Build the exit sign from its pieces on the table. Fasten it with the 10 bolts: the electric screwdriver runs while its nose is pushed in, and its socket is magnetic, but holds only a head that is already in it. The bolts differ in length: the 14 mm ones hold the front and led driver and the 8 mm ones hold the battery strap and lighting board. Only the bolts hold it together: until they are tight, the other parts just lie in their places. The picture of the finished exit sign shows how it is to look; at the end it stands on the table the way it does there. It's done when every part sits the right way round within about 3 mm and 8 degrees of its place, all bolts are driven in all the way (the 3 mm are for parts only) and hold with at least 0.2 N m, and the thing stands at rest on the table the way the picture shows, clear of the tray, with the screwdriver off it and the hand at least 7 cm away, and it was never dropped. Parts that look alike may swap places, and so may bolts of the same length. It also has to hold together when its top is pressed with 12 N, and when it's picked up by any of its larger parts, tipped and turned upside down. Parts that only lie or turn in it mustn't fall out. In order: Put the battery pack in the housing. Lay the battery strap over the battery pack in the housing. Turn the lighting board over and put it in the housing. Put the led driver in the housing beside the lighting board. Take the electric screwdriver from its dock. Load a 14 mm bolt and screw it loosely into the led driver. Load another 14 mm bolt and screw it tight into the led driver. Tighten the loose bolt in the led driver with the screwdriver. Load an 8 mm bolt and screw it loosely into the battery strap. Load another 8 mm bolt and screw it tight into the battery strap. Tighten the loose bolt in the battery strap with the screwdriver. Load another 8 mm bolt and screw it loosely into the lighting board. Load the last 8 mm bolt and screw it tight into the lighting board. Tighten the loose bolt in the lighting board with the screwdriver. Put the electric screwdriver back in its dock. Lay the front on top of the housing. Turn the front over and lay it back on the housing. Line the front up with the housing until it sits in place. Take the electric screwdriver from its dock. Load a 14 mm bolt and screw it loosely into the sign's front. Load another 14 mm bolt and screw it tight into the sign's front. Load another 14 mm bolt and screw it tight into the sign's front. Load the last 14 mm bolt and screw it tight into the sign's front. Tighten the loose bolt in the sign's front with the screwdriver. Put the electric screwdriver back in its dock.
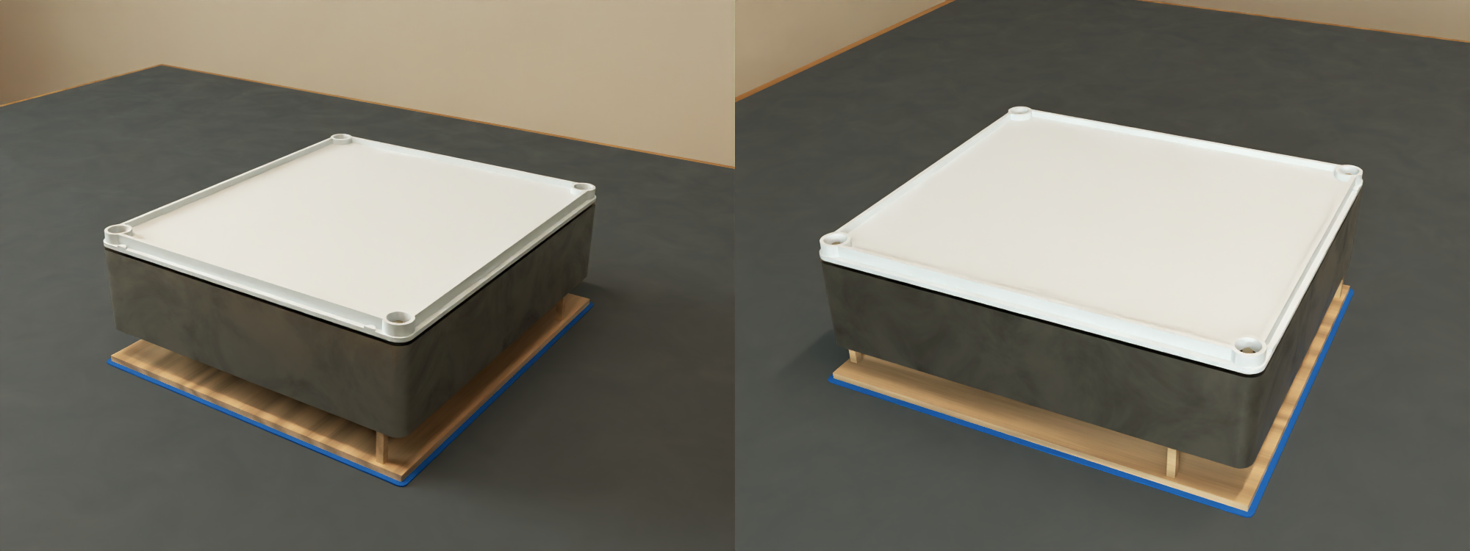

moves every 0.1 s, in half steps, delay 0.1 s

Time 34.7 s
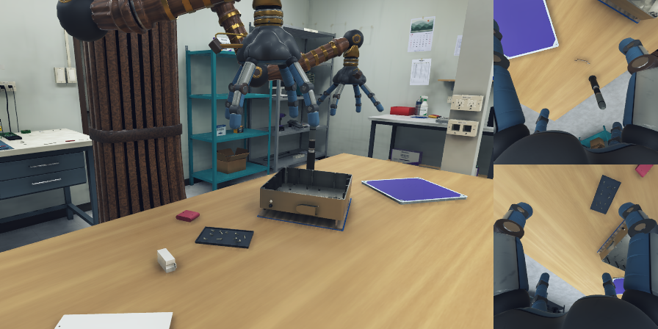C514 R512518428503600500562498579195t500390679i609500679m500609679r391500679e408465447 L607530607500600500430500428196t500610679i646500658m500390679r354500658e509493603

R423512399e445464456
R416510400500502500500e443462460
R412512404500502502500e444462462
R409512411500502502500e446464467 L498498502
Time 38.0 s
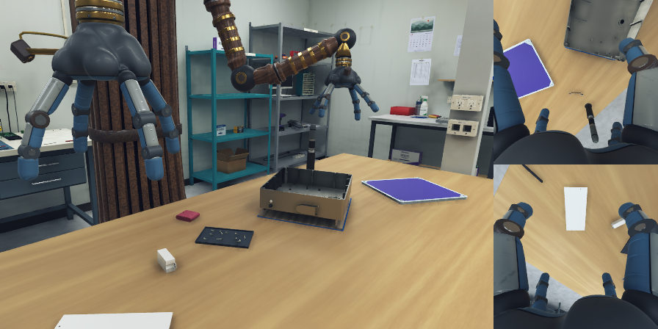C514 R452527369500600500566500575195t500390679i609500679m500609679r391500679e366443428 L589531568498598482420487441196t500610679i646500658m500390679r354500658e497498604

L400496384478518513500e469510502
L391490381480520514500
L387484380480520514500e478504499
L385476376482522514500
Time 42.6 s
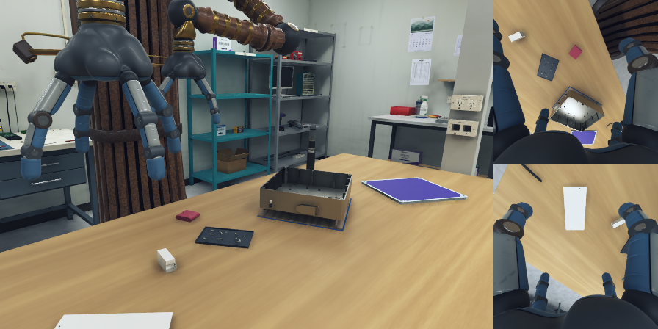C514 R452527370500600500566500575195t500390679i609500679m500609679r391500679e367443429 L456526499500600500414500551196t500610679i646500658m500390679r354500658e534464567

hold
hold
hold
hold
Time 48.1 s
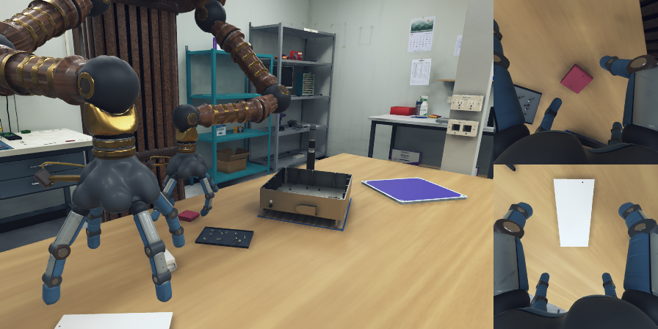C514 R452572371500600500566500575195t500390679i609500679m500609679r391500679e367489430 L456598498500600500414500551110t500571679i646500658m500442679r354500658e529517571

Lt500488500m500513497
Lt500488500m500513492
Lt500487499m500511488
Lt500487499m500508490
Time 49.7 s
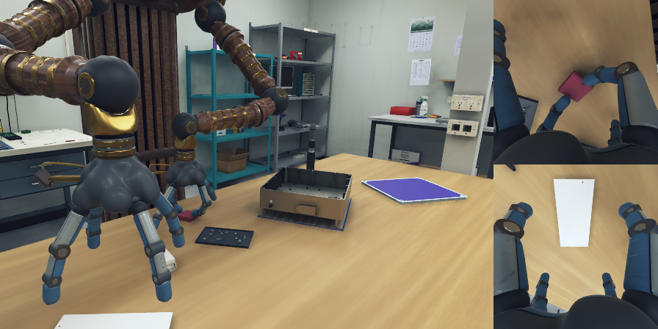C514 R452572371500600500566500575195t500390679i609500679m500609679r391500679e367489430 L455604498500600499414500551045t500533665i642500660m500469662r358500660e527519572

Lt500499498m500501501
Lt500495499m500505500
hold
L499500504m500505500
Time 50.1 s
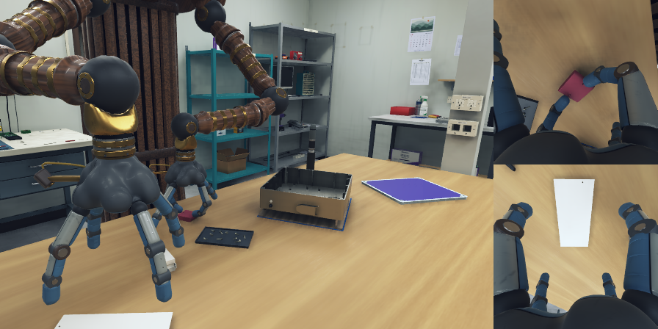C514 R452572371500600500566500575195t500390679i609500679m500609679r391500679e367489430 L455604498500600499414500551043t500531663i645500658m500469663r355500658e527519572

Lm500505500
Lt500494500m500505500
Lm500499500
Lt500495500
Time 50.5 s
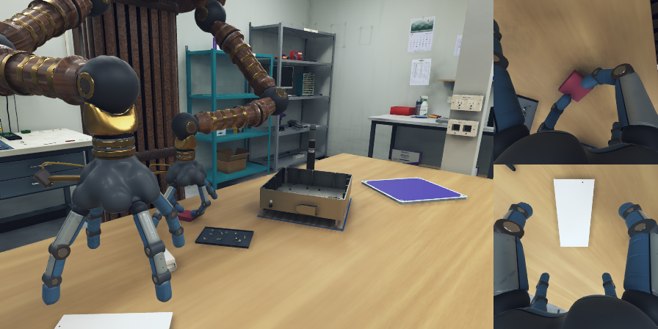C514 R452572371500600500566500575195t500390679i609500679m500609679r391500679e367489430 L455604498500600499414500551034t500527663i645500658m500473663r355500658e527519572

Lt500499498i499500501m500504497r501500501
Lt500499498i495500505m500509496r505500504
Li492500506m500510496r508500506
Lt500497498i492500506m500508496r508500506
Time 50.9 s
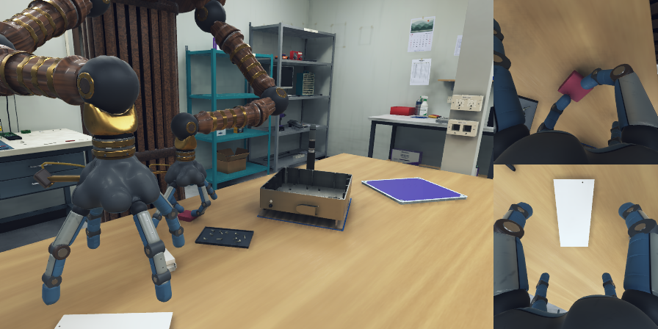C514 R452572371500600500566500575195t500390679i609500679m500609679r391500679e367489430 L455604498500600499414500551035t500527663i644500660m500473663r357500660e527519572

Li492500506m500507497r508500506
L498498502i492500505r508500505
L498496502i492500505r508500505
L500492502i492500505m500507496r508500505
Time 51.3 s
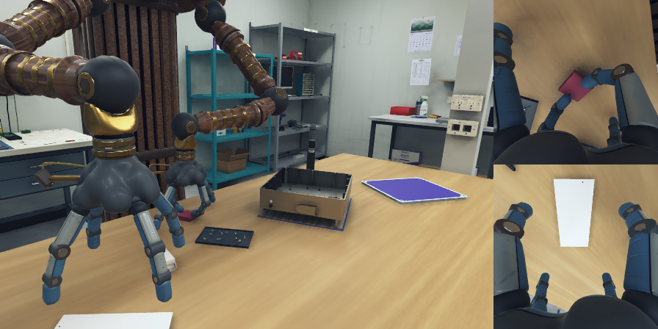C514 R452572371500600500566500575195t500390679i609500679m500609679r391500679e367489430 L455604498500600499414500551034t500527663i632500668m500473663r367500667e527519572

L499484504i492500505r507500504e505490493
L499476504i492500505r506500504
L499472504i491500505r506500504
L502476502i491500504r505500503
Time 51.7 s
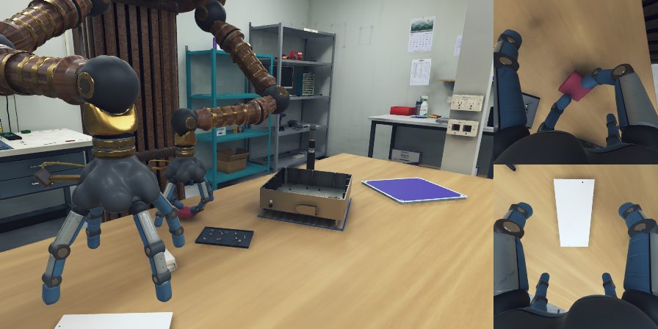C514 R452572370500600500566500575195t500390679i609500679m500609679r391500679e367489430 L455601498500600499414500551034t500527663i623500673m500473663r375500672e528517572

L502484502r507500504
Lr507500503
L500498502
hold
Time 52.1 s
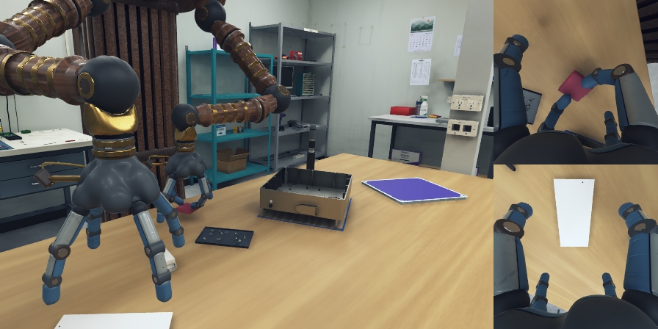C514 R452572371500600500566500575195t500390679i609500679m500609679r391500679e367489430 L455598498500600499414500551034t500527663i616500677m500473663r383500676e529517572

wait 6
L499492504
L499480504
L500456502e510486487
L500430500
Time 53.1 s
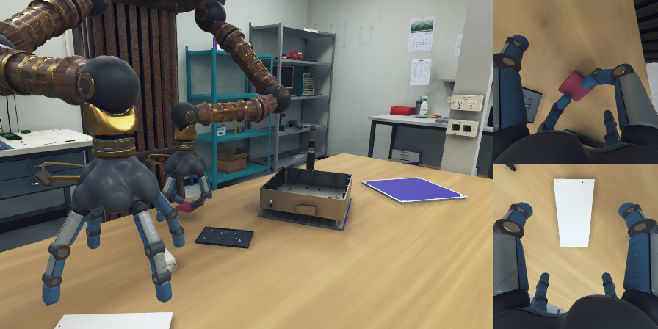C514 R452572370500600500566500575195t500390679i609500679m500609679r391500679e367489430 L455596498500600499414500551034t500527663i616500677m500473663r385500677e529516572

L512420502500504500500
L531422506500512500500e535462495
L559440512500520500500
L587462515502528500500
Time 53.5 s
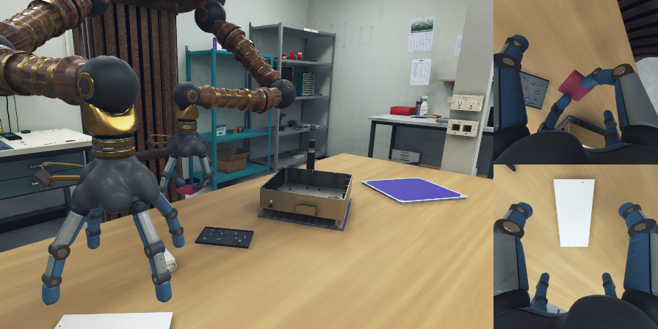C514 R452572370500600500566500575195t500390679i609500679m500609679r391500679e367489430 L458580498500600499416501555034t500527663i616500677m500473663r385500677e535511570

L602480520502534502500e567448545
L606490520502536502500
L606494520502536502500
L604494522502536502500e554446551
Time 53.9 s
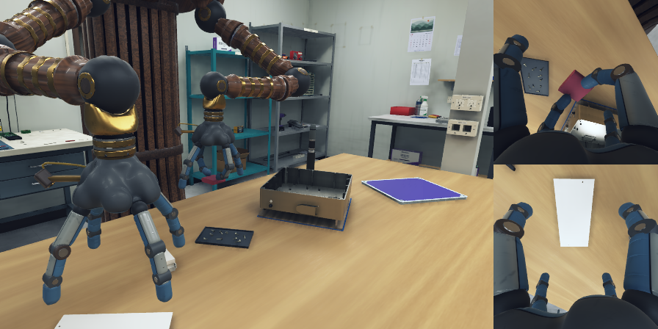C514 R453572371500600500566500575195t500390679i609500679m500609679r391500679e367489430 L479575502499600499432500574034t500527663i616500677m500473663r385500677e549500580

L604496522500536500500
L604500522500536500500
L602502520502536502500e536450545
L603502518502536502500
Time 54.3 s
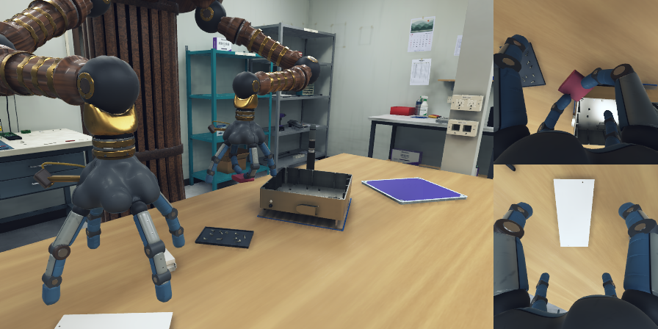C514 R452572371500600500566500575195t500390679i609500679m500609679r391500679e367489430 L502574506497600500456499590034t500527663i616500677m500473663r385500677e560489593

L603500518500536500500
L604498520500536500500
L603498518500536502500e520458533
L601500515500536502500
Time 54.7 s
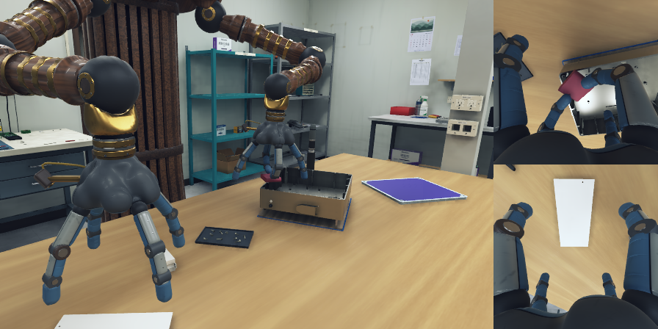C514 R453572370500600500566500575195t500390679i609500679m500609679r391500679e367489430 L525575510496600501483498599034t500527663i616500677m500473663r385500677e566479603

L601500515498536502500
L603498518498536502500
L607496518498536502500e512470518
L604496520498536502500
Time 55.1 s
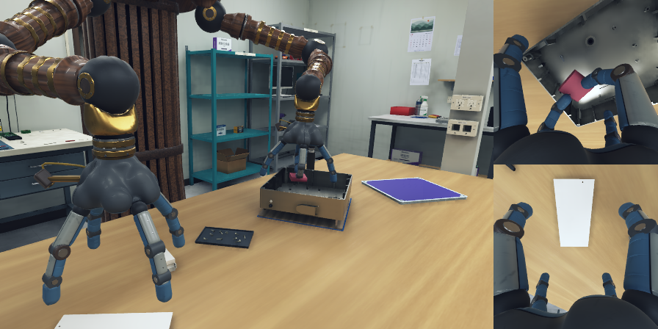C514 R453572371500600500566500575195t500390679i609500679m500609679r391500679e367489430 L548575513494600502511499599034t500527663i616500677m500473663r385500677e569472610

L600500519500536500500
L593508516500534500500
L575528514498526500500e497506492
L551550513498516500500
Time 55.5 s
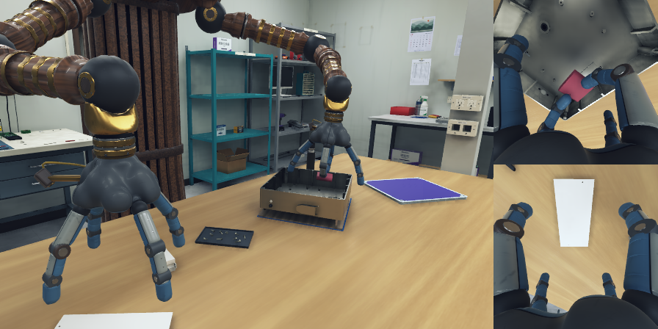C514 R453572371500600500566500575195t500390679i609500679m500609679r391500679e367489430 L570576517493600503538500592034t500527663i616500677m500473663r385500677e571468613

L527560512500508498500
L509560509500504498500
L499544506
L498528502e496516487
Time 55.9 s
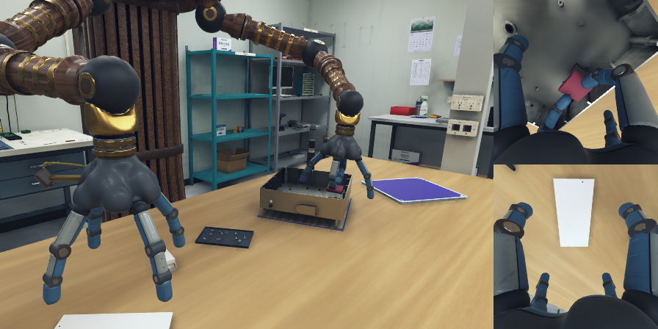C514 R453572371500600500566500575195t500390679i609500679m500609679r391500679e367489430 L578588519492600503546501589034t500527663i616500677m500473663r385500677e569473611

L498512502
hold
L500498502
hold
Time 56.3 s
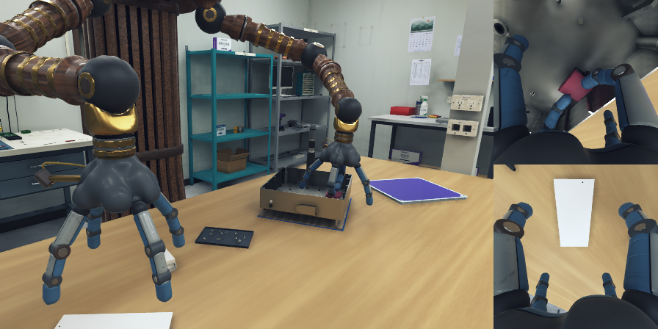C514 R453572371500600500566500575195t500390679i609500679m500609679r391500679e367489430 L578592519493600503546500589034t500527663i616500677m500473663r385500677e568475611

hold
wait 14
L498500500
L498502498498500502500
L498506498
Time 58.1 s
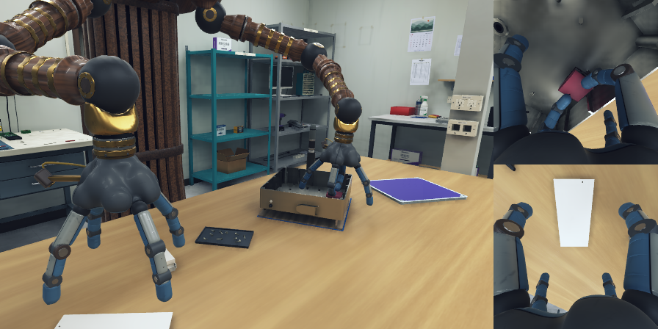C514 R453572371500600500566500575195t500390679i609500679m500609679r391500679e367489430 L577592519493600503546501589034t500527663i616500677m500473663r385500677e568475610

L500510500500500502500
L498510502
L500508502
L502506502
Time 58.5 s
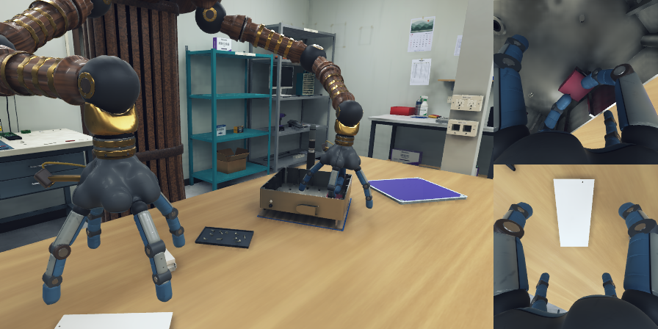C514 R453572371500600500566500575195t500390679i609500679m500609679r391500679e367489430 L577594518492600503546502589034t500527663i616500677m500473663r385500677e568477610

L502504502
L500502500
L500502500
hold
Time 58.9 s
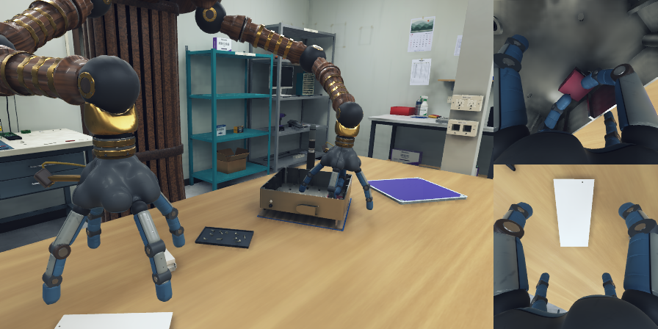C514 R453572371500600500566500575195t500390679i609500679m500609679r391500679e367489430 L578595518492600503546502589034t500527663i616500677m500473663r385500677e567478609

L498504502
hold
L498502502
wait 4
Lm500506497
Lt500498499m500503498
Lt500501500m500499500
hold
L498502502t500502500m500498500
Lt500503500m500497500
Lt500505501i502500499m500494501r498500499
Lt500505501m500494501
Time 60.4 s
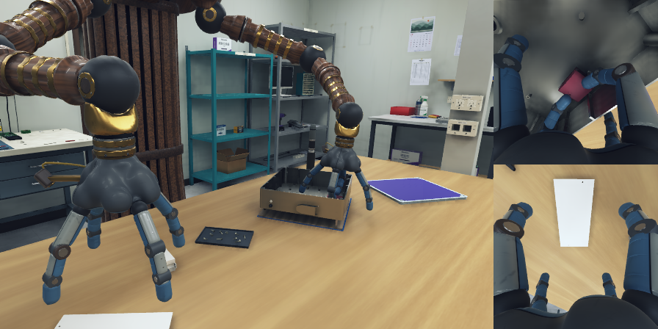C514 R453572371500600500566500575195t500390679i609500679m500609679r391500679e367489430 L578596518492600503546502589036t500529662i616500677m500473662r385500677e567478609

Lt500505501m500494501
Lt500504502
Lm500499500
Lm500501500
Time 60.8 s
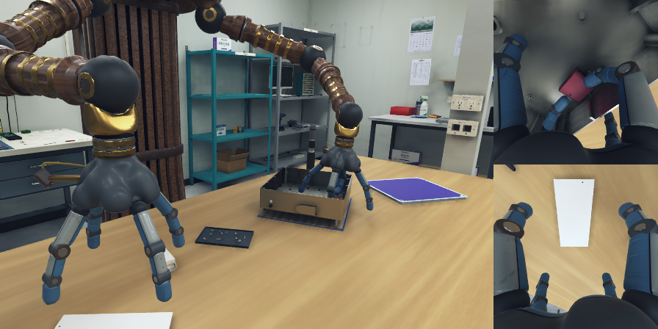C514 R452572371500600500566500575195t500390679i609500679m500609679r391500679e367489430 L577596518492600503546501589048t500534662i617500676m500466663r383500676e567478609

L498496500
L500488500
L502478500t500499500i529500482r471500482
L504462503t500497498i527500484m500503498r473500484e506478501
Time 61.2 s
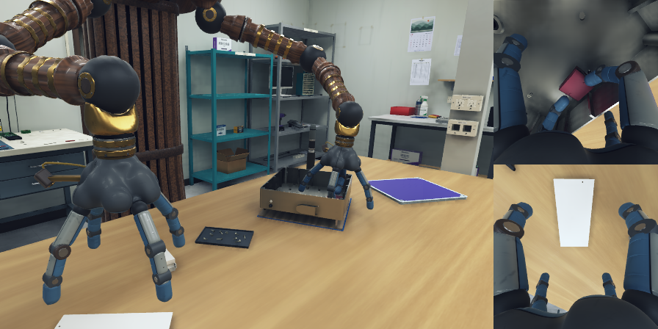C514 R453572371500600500566500575195t500390679i609500679m500609679r391500679e367489430 L578594518492600503546501589048t500535664i618500675m500467663r382500675e567478609

L503444504t500495497i512500493m500506497r488500492
L504432503i495500503r505500504
L502430498i492500506r508500506e512464502
L500444498t500502502i509500493m500496503r491500493
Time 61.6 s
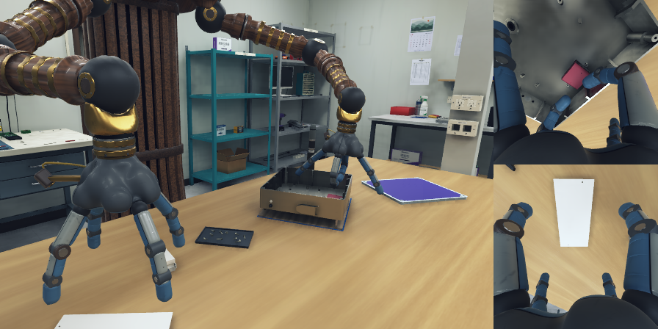C514 R453572371500600500566500575195t500390679i609500679m500609679r391500679e367489430 L579582518492600502546502589038t500530661i636500666m500472660r364500666e569472612

L502460500m500495503r491500492
L500478502r490500492
hold
Li503500497
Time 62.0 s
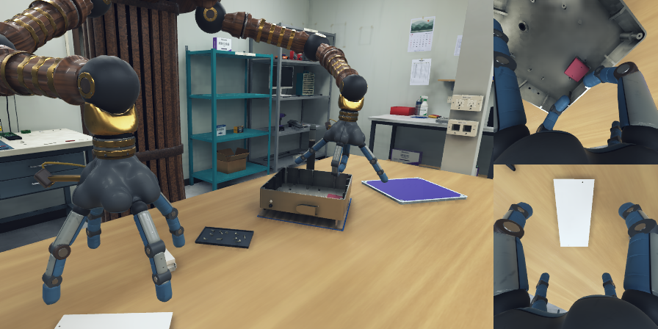C514 R453572371500600500566500575195t500390679i609500679m500609679r391500679e367489430 L579575518492600502546502589045t500532663i644500660m500468663r355500658e571466613

hold
L500498502
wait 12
L500500502t500501500m500498500
L498506502
L496514501498500498500
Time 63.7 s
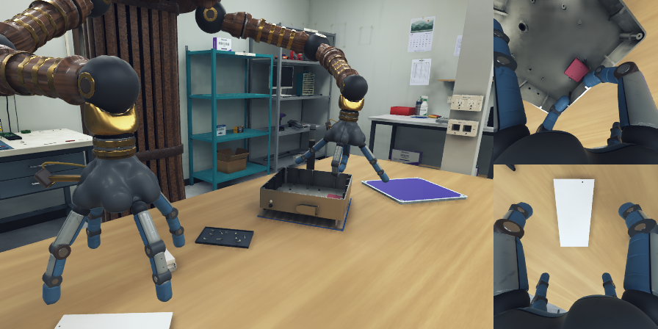C514 R453572371500600500566500575195t500390679i609500679m500609679r391500679e367489430 L579575518492600502546502589046t500533663i643500660m500467663r354500658e571466613

L494530503497500496500
L494542503497500494500e493518489
L494546503497500492500
L494546503499500492500
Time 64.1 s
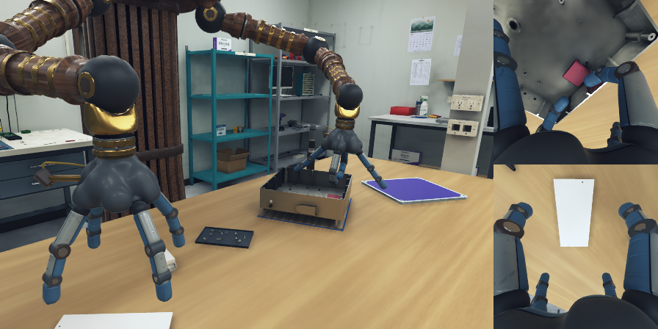C514 R453572371500600500566500575195t500390679i609500679m500609679r391500679e367489430 L578582518495600501546501589048t500533663i643500660m500466663r354500658e570469613

L494538503499500494500i504500496
L498522502
L498510502498500498500
hold
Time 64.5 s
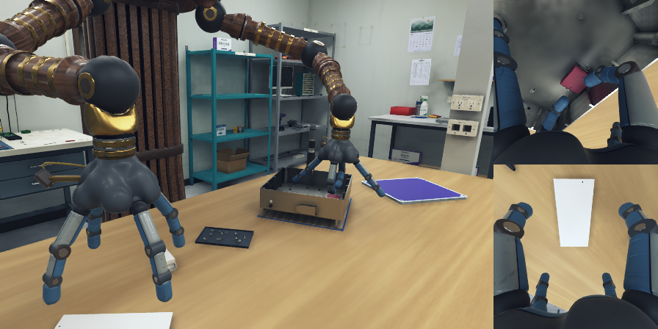C514 R453572371500600500566500575195t500390679i609500679m500609679r391500679e367489430 L578590518499600500546500589048t500533663i643500660m500466663r354500658e569473612

hold
hold
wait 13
L500500502
L499504504500500502500
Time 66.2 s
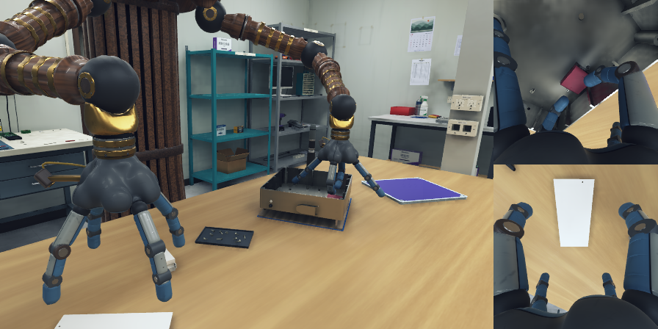C514 R453572371500600500566500575195t500390679i609500679m500609679r391500679e367489430 L577590518499600500546500589048t500533663i643500660m500466663r354500658e569474612

L499508504499500506500
L502514502499502510500
L502520502498502512500
L500520500499502510500
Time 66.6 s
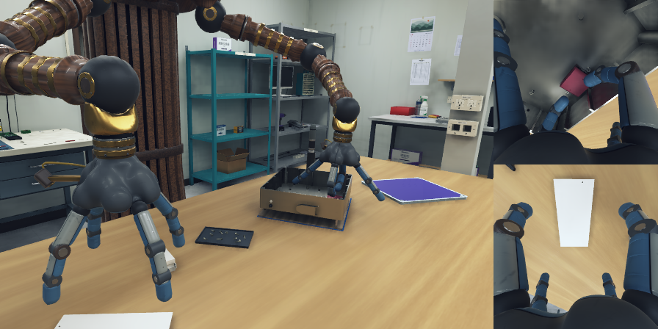C514 R453572371500600500566500575195t500390679i609500679m500609679r391500679e367489430 L578593518494600500547503588048t500533663i643500660m500466663r354500658e568476612

L498514500
L498508500500500502500
L500504502
hold
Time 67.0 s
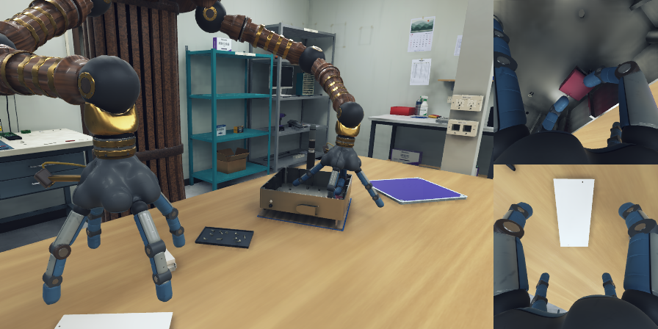C514 R453572371500600500566500575195t500390679i609500679m500609679r391500679e367489430 L578595517490599500547505588047t500533662i643500660m500466663r354500658e567479611

Lt500501501
Lt500499501i503500498m500503500
Lt500497501m500505500
Lt500497501m500505500
L498502502m500505500
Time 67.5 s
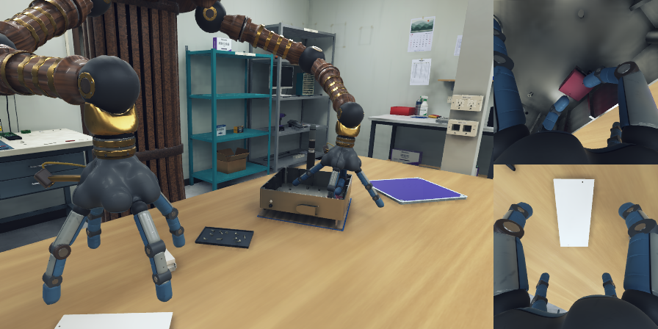C514 R453572371500600500566500575195t500390679i609500679m500609679r391500679e367489430 L578595518490600500547505588044t500532662i645500659m500468663r354500658e567479610

Lt500496501m500505500
Lt500496501m500505500
Lt500501501m500505500
Lt500501500m500502499
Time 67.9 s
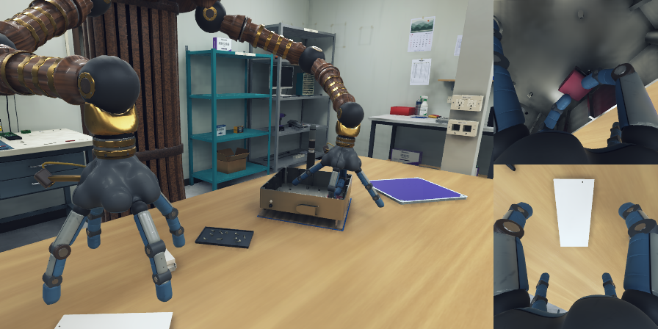C514 R453572371500600500566500575195t500390679i609500679m500609679r391500679e367489430 L578595518490600500547505588035t500527662i646500657m500473664r354500658e567479611

Lt500498498i497500503m500505496r502500501
Lt500496498i492500506m500506496r507500506
Lr508500506
Li492500506r508500506
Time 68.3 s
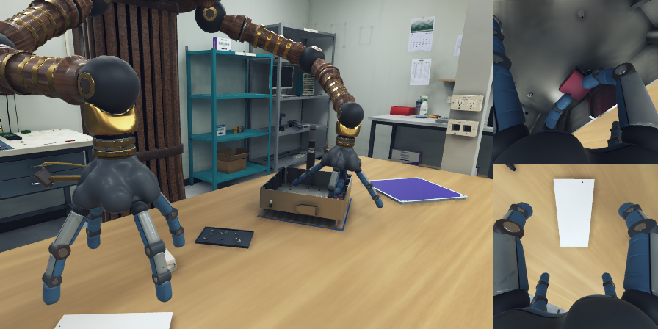C514 R453572371500600500566500575195t500390679i609500679m500609679r391500679e367489430 L578596518490600500547505588035t500528662i643500660m500474663r357500660e567479611

Li492500506r508500506
Li492500505r508500505
Li492500505m500506496r508500505
Li492500505r508500505
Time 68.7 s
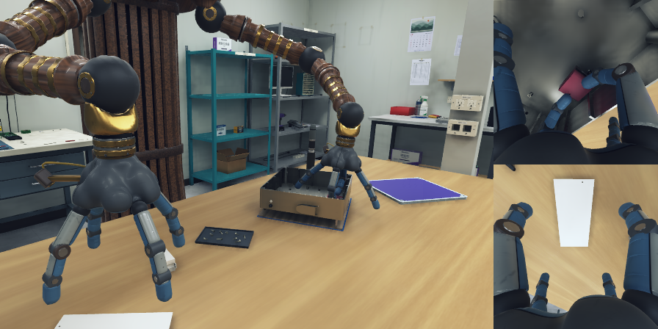C514 R453572371500600500566500575195t500390679i609500679m500609679r391500679e367489430 L578596518490600500547505588035t500528662i632500668m500474663r367500667e567479611

Li492500505r508500505
Li492500504r508500505
Li491500504r509500504
L498500502i493500504r507500503
